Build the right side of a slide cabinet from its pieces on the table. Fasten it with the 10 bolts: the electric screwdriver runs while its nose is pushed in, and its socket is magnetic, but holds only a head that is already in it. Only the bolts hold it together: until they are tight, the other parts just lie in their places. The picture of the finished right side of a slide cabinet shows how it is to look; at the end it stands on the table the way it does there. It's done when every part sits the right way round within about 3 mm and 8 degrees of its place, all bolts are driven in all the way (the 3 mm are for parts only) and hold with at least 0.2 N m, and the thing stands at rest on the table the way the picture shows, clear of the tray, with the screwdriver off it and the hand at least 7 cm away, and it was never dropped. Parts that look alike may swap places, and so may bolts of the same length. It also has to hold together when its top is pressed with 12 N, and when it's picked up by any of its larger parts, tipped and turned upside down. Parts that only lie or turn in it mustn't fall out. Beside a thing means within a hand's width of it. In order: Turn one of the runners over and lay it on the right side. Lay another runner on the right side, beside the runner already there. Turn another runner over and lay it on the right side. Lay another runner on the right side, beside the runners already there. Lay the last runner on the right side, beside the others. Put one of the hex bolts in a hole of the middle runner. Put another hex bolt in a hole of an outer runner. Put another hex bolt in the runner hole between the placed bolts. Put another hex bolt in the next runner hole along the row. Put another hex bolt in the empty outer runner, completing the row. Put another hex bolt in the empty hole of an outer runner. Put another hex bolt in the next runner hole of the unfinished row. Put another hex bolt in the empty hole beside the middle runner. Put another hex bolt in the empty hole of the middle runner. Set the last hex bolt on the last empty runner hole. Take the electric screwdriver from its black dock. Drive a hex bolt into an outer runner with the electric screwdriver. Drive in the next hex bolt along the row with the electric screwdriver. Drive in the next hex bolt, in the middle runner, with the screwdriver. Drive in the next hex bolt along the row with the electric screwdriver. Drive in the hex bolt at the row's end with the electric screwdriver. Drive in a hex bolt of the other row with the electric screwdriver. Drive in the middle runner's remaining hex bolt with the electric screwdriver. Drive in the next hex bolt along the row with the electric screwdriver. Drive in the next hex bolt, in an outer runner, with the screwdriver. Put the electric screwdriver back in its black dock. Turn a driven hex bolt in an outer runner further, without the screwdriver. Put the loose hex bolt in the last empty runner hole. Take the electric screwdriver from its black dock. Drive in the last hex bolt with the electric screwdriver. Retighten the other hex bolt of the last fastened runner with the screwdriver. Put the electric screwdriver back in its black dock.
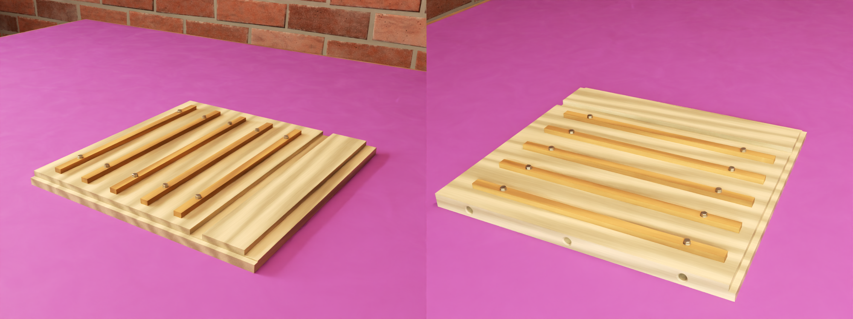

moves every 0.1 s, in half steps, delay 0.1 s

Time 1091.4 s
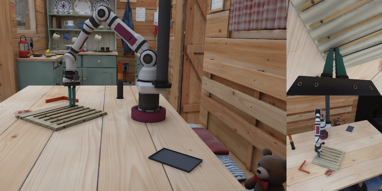C512 R408589587501600499412500452005

R500516500500496500500
R500516500500496500500
R499516498500494500500
hold
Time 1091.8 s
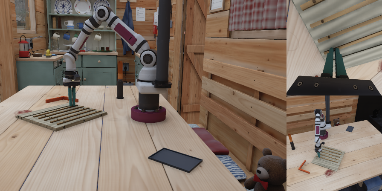C512 R408589587500600499413500450005

R499516498500494500500
hold
R499516498498496501500
R500516500498496501500
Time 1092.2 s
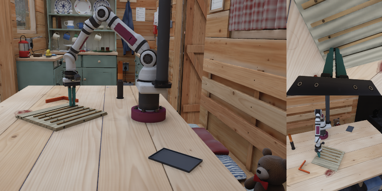C512 R408589587501600500415500447005

R500516500500494500500
hold
R500516500500496500500
R500516500500496500500
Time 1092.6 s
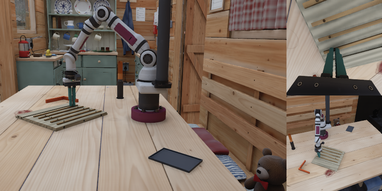C512 R408589587501600499416500445005

R500516500500494500500
hold
R499516498500496500500
R499516498500496500500
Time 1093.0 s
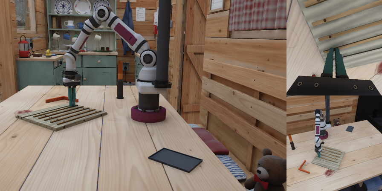C512 R408589587501600499418500443005

R499516498500494500500
hold
R499516498498494501500
hold
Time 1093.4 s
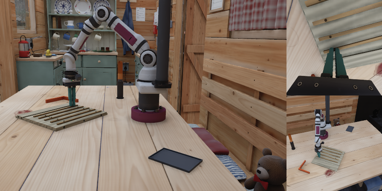C512 R408589587501600500419500441005

R501516497500496500500
R501516497500496500500
R501516497500494500500
hold
